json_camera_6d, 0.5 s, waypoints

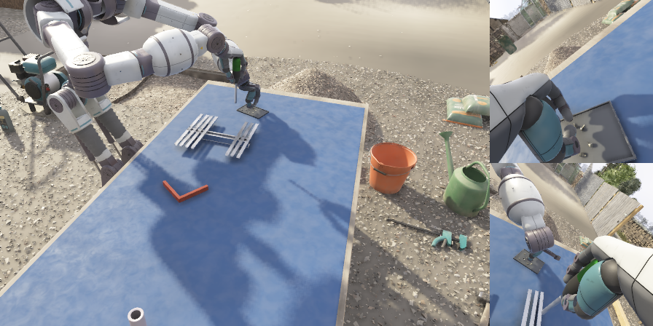R -41 -364 1577, 15 74 65, 59 -60 54, 21, tips 22 38 153, 34 78 155, 8 81 154. L 43 -307 2018, 0 79 62, -45 55 -70, 0, tips 24 -43 134, 27 -73 136, 9 -54 93. Base. Camera 968, 2 -81 -59
{"right": {"position": [-0.041, -0.364, 1.577], "rotation": [-0.793, -0.306, 0.527, 0.591, -0.597, 0.542], "gripper": 0.021, "thumb": [0.022, 0.038, 0.153], "index": [0.034, 0.078, 0.155], "middle": [0.008, 0.081, 0.154]}, "left": {"position": [0.043, -0.307, 2.018], "rotation": [0.895, 0.274, -0.352, -0.446, 0.552, -0.705], "gripper": 0.000, "thumb": [0.024, -0.043, 0.134], "index": [0.027, -0.073, 0.136], "middle": [0.009, -0.054, 0.093]}, "base": [0.000, 0.000, 0.000]}

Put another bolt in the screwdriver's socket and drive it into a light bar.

{"right": {"position": [-0.040, -0.364, 1.577], "rotation": [-0.793, -0.306, 0.527, 0.591, -0.598, 0.542], "gripper": 0.006, "thumb": [0.024, 0.060, 0.146], "index": [0.032, 0.067, 0.151], "middle": [0.008, 0.070, 0.149]}, "left": {"position": [0.051, -0.297, 2.015], "rotation": [0.947, 0.199, -0.250, -0.320, 0.582, -0.747], "gripper": 0.000, "thumb": [0.024, -0.043, 0.134], "index": [0.027, -0.072, 0.135], "middle": [0.009, -0.054, 0.092]}, "base": [0.000, 0.000, 0.000]}
